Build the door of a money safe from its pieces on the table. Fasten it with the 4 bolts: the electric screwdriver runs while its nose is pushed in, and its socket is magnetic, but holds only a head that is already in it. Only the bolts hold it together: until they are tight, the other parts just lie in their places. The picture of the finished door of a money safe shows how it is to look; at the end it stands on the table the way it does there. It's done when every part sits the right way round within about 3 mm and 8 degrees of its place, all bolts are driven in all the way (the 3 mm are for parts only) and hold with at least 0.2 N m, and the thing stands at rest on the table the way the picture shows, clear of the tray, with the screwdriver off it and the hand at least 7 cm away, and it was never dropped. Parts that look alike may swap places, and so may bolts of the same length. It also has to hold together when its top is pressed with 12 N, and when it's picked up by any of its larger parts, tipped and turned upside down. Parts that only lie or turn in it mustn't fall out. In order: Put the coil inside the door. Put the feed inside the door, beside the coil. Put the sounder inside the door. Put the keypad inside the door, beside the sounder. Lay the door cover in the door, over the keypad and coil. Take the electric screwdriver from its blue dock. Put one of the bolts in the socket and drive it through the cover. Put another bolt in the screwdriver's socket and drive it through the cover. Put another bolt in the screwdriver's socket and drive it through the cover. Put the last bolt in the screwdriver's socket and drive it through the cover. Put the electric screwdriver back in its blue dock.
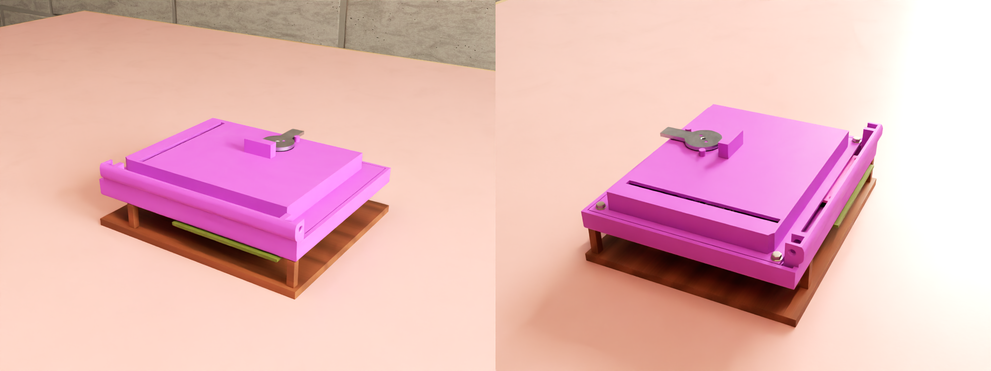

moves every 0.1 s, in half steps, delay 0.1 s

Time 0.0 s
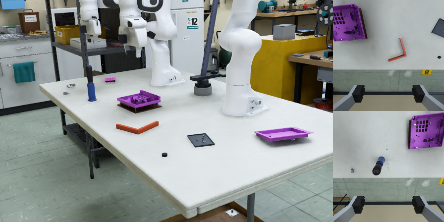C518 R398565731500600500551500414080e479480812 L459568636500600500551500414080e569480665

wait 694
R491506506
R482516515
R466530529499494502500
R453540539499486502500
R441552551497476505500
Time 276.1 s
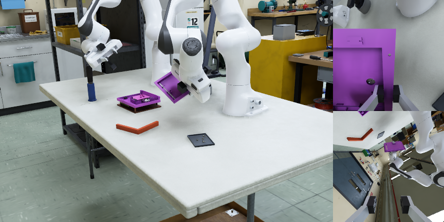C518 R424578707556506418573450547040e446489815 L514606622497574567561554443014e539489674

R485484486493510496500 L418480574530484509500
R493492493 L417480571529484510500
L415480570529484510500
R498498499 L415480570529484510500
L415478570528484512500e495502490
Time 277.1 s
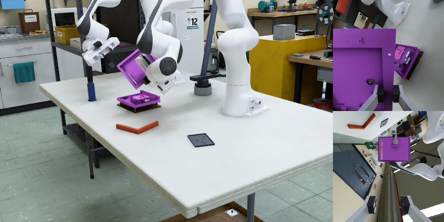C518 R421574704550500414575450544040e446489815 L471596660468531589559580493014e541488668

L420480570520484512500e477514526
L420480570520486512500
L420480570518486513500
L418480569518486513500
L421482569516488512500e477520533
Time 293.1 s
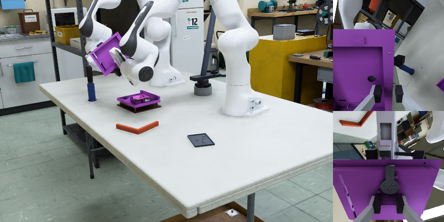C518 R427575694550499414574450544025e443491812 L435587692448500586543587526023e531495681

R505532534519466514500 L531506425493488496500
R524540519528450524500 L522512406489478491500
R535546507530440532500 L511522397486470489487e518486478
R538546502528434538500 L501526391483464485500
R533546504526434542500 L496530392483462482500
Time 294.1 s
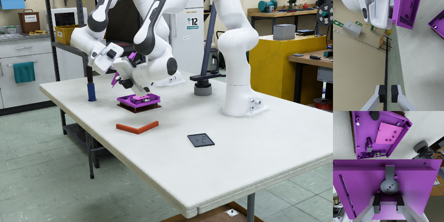C518 R438594702578561491540461583025e439497798 L440597641417531547548582531009e535491674

R524536498493436550500 L493530388490450470500
R524536498487436548500 L496528387490448470500e463530526
R524536498482434545500 L499526387493448470500
R526538499477434542500 L506524387497448470500
R529540499472436539500 L519524388500448469500e454542510
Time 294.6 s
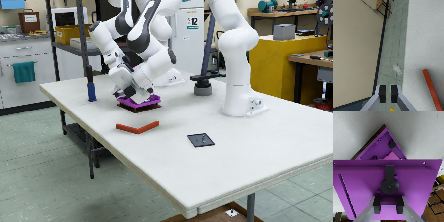C518 R444604702541589521498478598025e447494791 L439605611418556506552571547009e527497679

R532542498466436536500 L539522397503448469500
R530544497464440532500 L561520411505448468500
R528546496468450525500 L585522430507448469500
R521542496475462515500 L599522448510448471500e501498491
R513532498487478506500 L611516464512448472500
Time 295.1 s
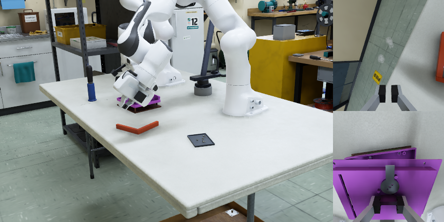C518 R451616702503600506450496587025e456490790 L452611586442578476542554573009e520503677

R504520500 L612510477516450474500
R503510499 L614508483517450475500e528474489
R500506500 L614508485519452476500
L613508487521454480500e517488510
L616506486522454483500
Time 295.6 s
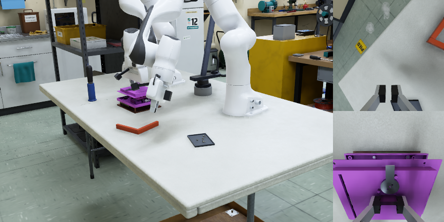C518 R453621702500600500443500582025e454492788 L482614579474592470513534593009e526497674

L615506488523456486500
L612508489522458487500
L609510489522462490500
L607518490521464492500
L596540488520464494500e472516457
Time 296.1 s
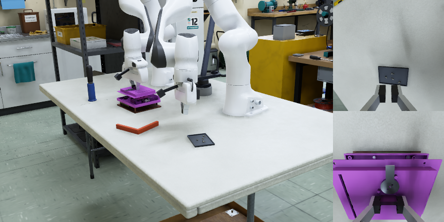C518 R453621702500600500442500582025e454492788 L512616576495599485478514597009e527496674

L575560489519468495500
L546568493515476498500
L520560498510486499500
L505542499503494499500
L501522498500498500500
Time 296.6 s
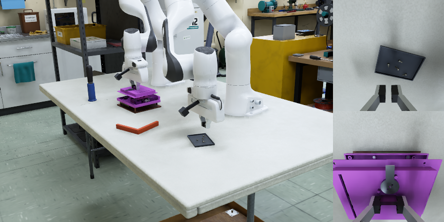C518 R453621702500600500442500582025e454492788 L529630574500600500454500589009e519503661

L500510500
L500506500
hold
L500500500
hold
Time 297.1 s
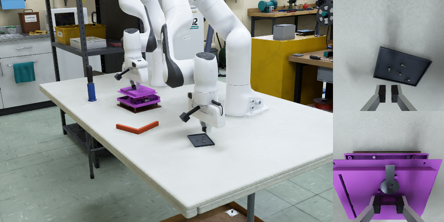C518 R453621702500600500442500582025e454492788 L529634574500600500453500589009e517505659

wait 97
R500502500
R500506500
R500510500
R500512500
R500512500
R500510500
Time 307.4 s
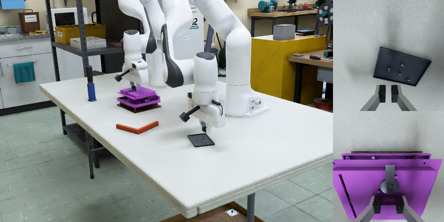C518 R453623702500600501442500582025e452493787 L529634574500600500453500589009e517505659

R500510500
R500510500
R500512500
R501512498
R500512500
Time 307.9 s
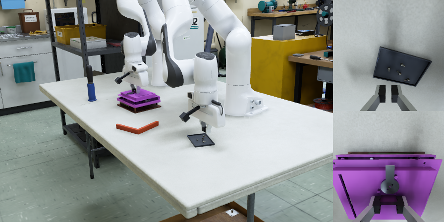C518 R453626702500600500442500582025e451495785 L529634574500600500453500589009e517505659

R500510500
R500510500
R500510500
hold
R497502501
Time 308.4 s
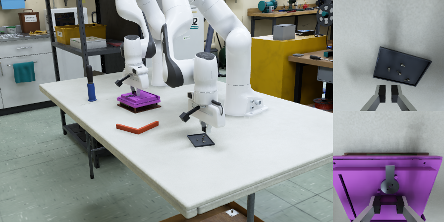C518 R453629702500600500442500582025e449497783 L529634574500600500453500589009e517505659

R499502502
R501502503
hold
R502502501500500500500
R501502498
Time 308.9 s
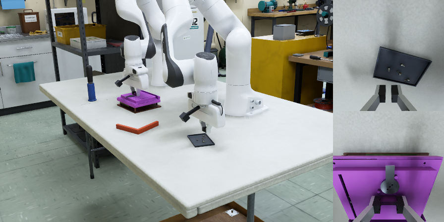C518 R453630702500600500442500582025e449497783 L529634574500600500453500589009e517505659

hold
R498502499
hold
R499502502
hold
R501504503
R503504502
R502506501
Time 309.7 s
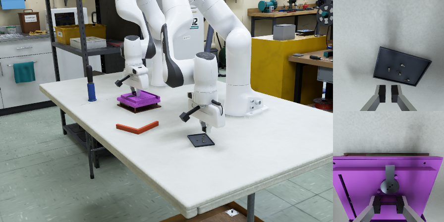C518 R453630702500600500442500582025e449497783 L529634574500600500453500589009e517505659

hold
R500508500
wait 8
R500504500
R500496500
R500486500
R500476500
R500474500
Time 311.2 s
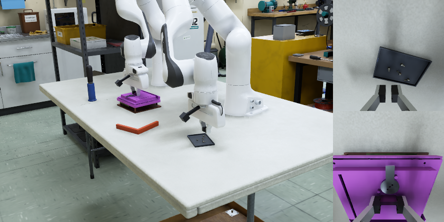C518 R453629702500600500442500582025e450496784 L529634574500600500453500589009e517505659

R501474498
R500474500
R500476500
R500482500
hold
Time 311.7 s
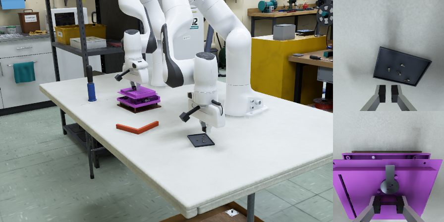C518 R453622702500600500442500582025e453492788 L529634574500600500453500589009e517505659

hold
hold
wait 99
R500504500
R500508500
R501512498
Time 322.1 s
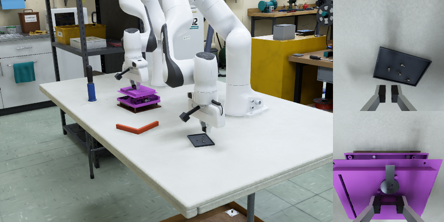C518 R453621702500600500442500582025e454492788 L529634574500600500453500589009e517505659

R501512498
R500512500
R497510501
R500510500
R500510500
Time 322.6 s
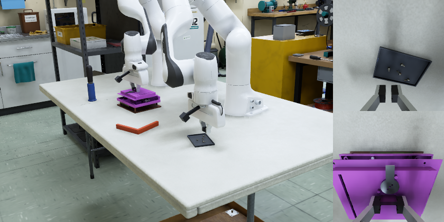C518 R453624702500600500442500582025e452494786 L529634574500600500453500589009e517505659

R500512500
R498512499
R500512500
R500510500
R500510500
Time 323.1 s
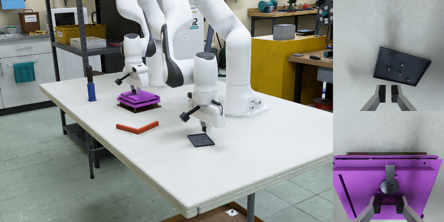C518 R453628702500600500442500582025e450496784 L529634574500600500453500589009e517505659

R500508500
R498506499
hold
R499502502
hold
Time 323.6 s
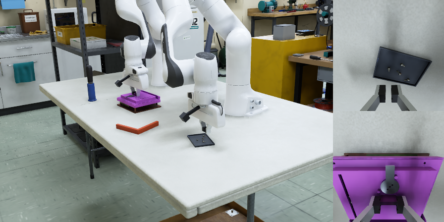C518 R453630702500600500442500582025e449497783 L529634574500600500453500589009e517505659

R502502501501502498500
hold
R503502499
R501502498
R498502499
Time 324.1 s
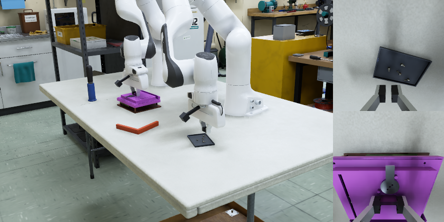C518 R453630702500600500443500582025e449497783 L529634574500600500453500589009e517505659

hold
R499500502
hold
R502502501
hold
R502504501
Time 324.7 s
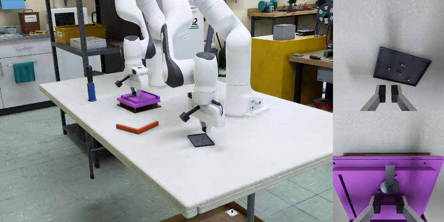C518 R453630702501600500443500582025e449497783 L529634574500600500453500589009e517505659

hold
R500502500
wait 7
R500502500500500500514
R500502500500500500507
hold
hold
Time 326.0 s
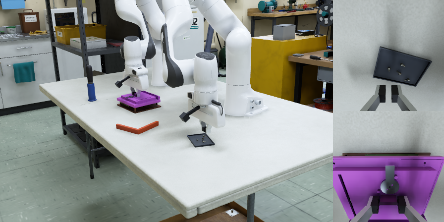C518 R453631702501600500443500582037e449497783 L529634574500600500453500589009e517505659

R501500498
hold
hold
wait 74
R500492500
R502478501
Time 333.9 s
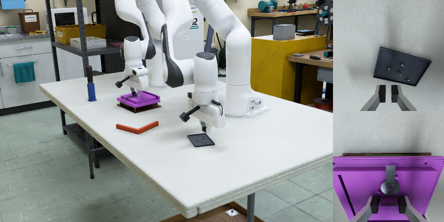C518 R453631702501600500443500582032e449498782 L529634574500600500453500589009e517505659

R496456502500506500500
R490434505500516500500
R470426515500534500500
R446432530500554500500
R427444542501570498524
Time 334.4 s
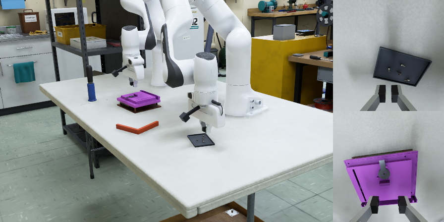C518 R449616704500600500459500591032e456490791 L529634574500600500453500589009e517505659

R421452545501576498500
R419458544500578500500
R423462546502578501500
R425464546502576501500
R425464546502576501500
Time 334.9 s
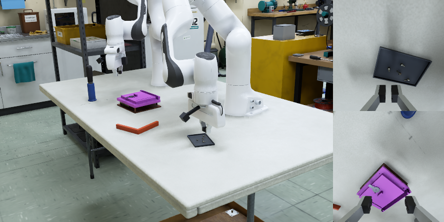C518 R428604716500600499528501596056e469483800 L529634574500600500453500589009e517505659

R425464546500576500500
R425462546500578500500
R424462545502576501500
R423464542502576501500
R421464545500574500500
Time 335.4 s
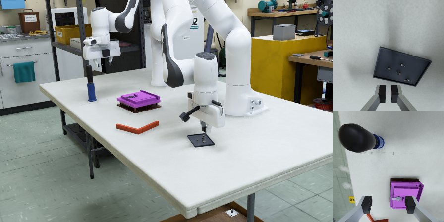C518 R408594728500600499585500553056e475481804 L529634574500600500453500589009e517505659

R419462549500570500500
R426472544502558501500
R441494535502542501500
R461512521500524500500
R482516506
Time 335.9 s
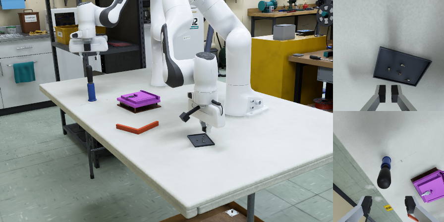C518 R390589739500600500600500502056e471482806 L529634574500600500453500589009e517505659

R496514500
R498510499
R500506500
hold
hold
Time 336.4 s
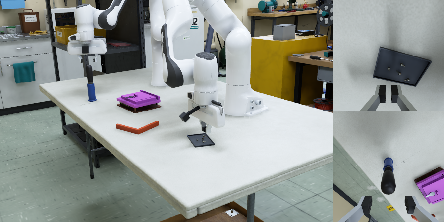C518 R388592739500600499600500501056e468482806 L529634574500600500454500589009e517505659

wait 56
R498504499
R498516499
R498530499
R500542500
R501544498
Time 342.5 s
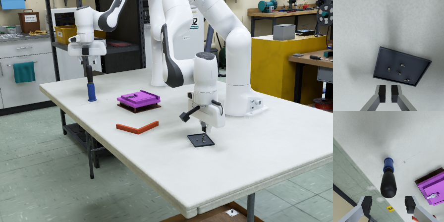C518 R388595739500600500600500501056e465483806 L529634574500600500453500589009e517505659

R503542499
R501536498500500500500
R500530500
R500522500
R500512500
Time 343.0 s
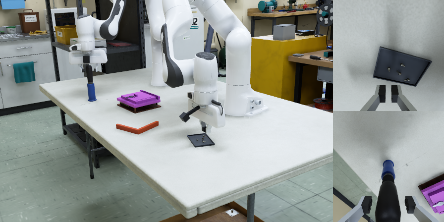C518 R388605739500600500600500501056e457485805 L529634574500600500454500589009e517505659

hold
R500502500
R500500500500500500460
R500500500500500500460
R500500500500500500460
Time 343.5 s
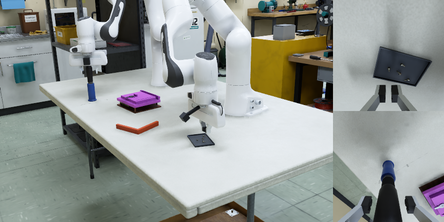C518 R388607739500600500600500501056e456486805 L529634574500600500453500589009e517505659

R500500500500500500460
R500500500500500500490
R500500500500500500490
R500500500500500500490
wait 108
R500498500 L500502500
R502486501 L500514500500498500500
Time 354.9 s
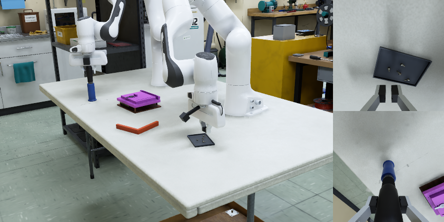C518 R388607739500600500600500501034e456486805 L529634574500600500453500589009e517505659

R500470500 L502526501500496500500e482520491
R499444502 L501534503500496500500
R497424501 L500534500
R499404497 L498528499499498502500
R503398495 L500520500
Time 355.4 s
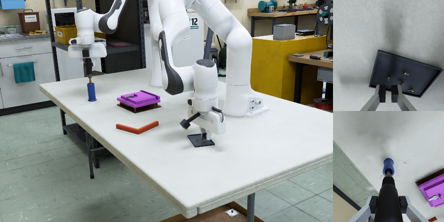C518 R388594739500600499600500501034e464483806 L529641574500600500451500587009e513510656

R517402484500506500500 L502512501
R532418470501514498500 L500508500
R552446452503522499500e546498493
R568472438502528501500 L500502500
R578486430500534500500
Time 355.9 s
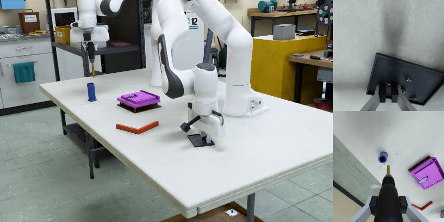C518 R397574731500600500599500488034e480481806 L529644574500600500451500587009e512512654

R578488430500536500500 L500502500500500500491
R578488430500538500500
R578488430498540499500
R476502520500488500500 L500502500500500500506
R444506550
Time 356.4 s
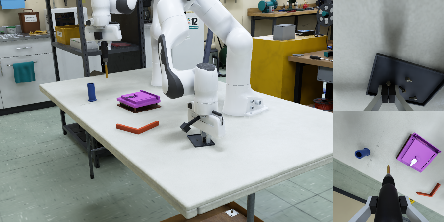C518 R416572714499600500591501458034e485481804 L529644574499600500451500587002e511512654

hold
R506496494 L500500500
L500500500
hold
hold
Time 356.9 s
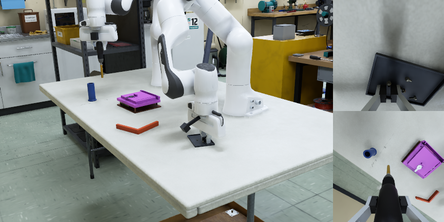C518 R408573721499600500595501469034e484481805 L529644574499600500451500587007e512512654

R500498500 L500500500500500500503
hold
hold
hold
hold
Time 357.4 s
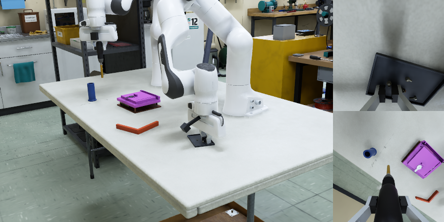C518 R408573721499600500595501469034e484481805 L529644574499600500451500587010e511512654

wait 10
L500494500
L500482500
L500462500500504500500
L499444502500508500500
L497428501500516500500
L498416499501526498500e552446541
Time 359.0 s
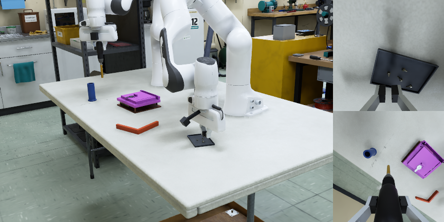C518 R408573721500600501595501469034e484481805 L529636574499600500453500588010e516506657

L502418508501532498500
L505434526501532498500
L507468535501524498500
L505508526501514498500
L502528515500506500500
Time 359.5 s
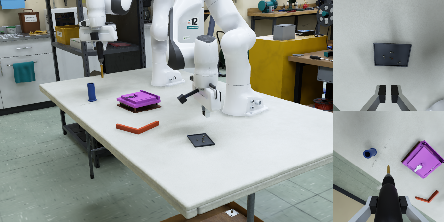C518 R408573721500600500595500469034e484481805 L530619578499600500477500597010e530494668

L499524506500502500500
L499512502
L500506500
L501502498
hold
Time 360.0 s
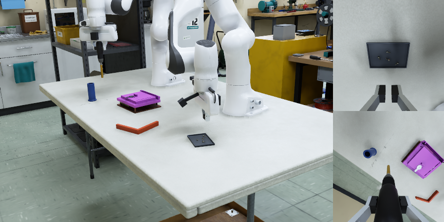C518 R408573721499600500595501469034e484481805 L530623580500600500480500598010e529494666

hold
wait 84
L500490500
L498478499
L495472485500496500500
L494478468500488500500
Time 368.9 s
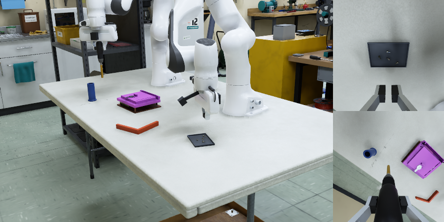C518 R408573721500600500595501469034e484481805 L530621580500600500480500598010e530494667

L495510466500472500500
L497548477500458500500
L498564487500460500500
L500558493500472500500
L501542498
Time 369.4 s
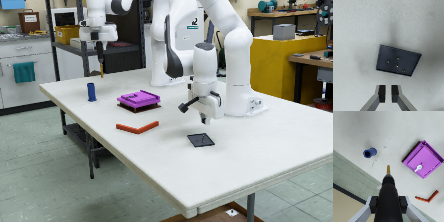C518 R408573721499600500595501469034e484481805 L529627574500600500455500589010e522500661

L501526503500496500500
L501512503
hold
hold
hold
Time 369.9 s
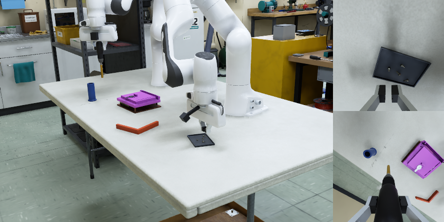C518 R408573721499600500595501469034e484481805 L529633574500600500450500586010e518504658

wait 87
L500502500
L501510498
L499524497499502502500
L501532498499504502500
L501534503e480526488
